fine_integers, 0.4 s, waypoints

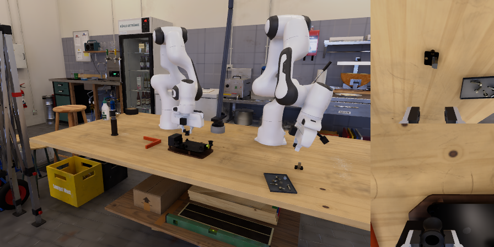R 366 -53 853, 1 0 -100, 8 100 0, 27. L 402 516 870, 4 -26 -96, 97 23 -3, 32. Camera 1516 541 1229, -86 -45 -25, -47 88 0
36603,-5338,85310,1195,31314,-43,2666,40233,51568,86955,18196,23023,-2760,3157

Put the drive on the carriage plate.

36625,-5347,85244,1211,31320,-39,0,39847,54902,83674,19318,22116,-2553,3157
